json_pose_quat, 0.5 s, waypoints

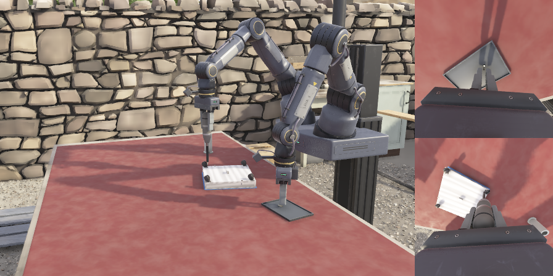R 534 -37 202, 0 1 -100, 33 -95 -1, 36. L 403 374 28, 1 -1 -100, -48 -88 1, 8. Base. Camera 980 1454 531, -28 -93 -24, -96 29 -2
{"right": {"position": [0.534, -0.037, 0.202], "rotation": [0.003, -0.986, -0.165, -0.003], "gripper": 0.036}, "left": {"position": [0.403, 0.374, 0.028], "rotation": [0.004, 0.969, -0.247, 0.004], "gripper": 0.008}, "base": [0.000, 0.000, 0.000]}

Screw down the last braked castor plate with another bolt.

{"right": {"position": [0.536, -0.039, 0.193], "gripper": 0.000}, "left": {"position": [0.403, 0.374, 0.027], "gripper": 0.009}}
